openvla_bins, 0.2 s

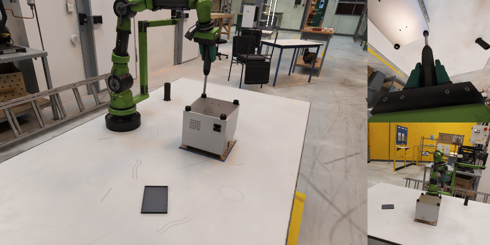R 105 -273 1029, 17 72 67, -79 -30 53, 33. Camera 563, 5 -89 -45

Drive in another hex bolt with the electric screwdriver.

128 129 128 128 128 128 1
